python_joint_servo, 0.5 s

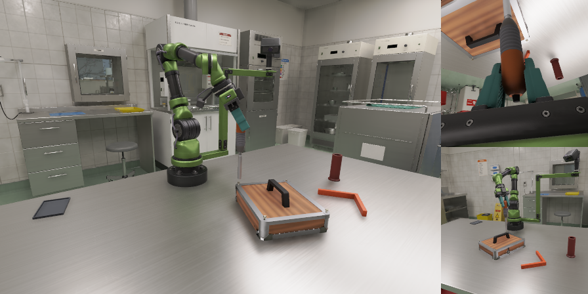R joints -8 -24 -12 130 5 69 -86, 272 56 263, 31 41 -86, -80 60 -1, 30. Camera 826 -476 386, -76 60 -25, 62 79 1
arm.servo_j([-0.144, -0.426, -0.216, 2.269, 0.085, 1.197, -1.501])
arm.gripper.move(0.030)

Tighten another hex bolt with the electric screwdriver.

arm.servo_j([-0.143, -0.425, -0.218, 2.284, 0.090, 1.182, -1.504])
arm.gripper.move(0.020)
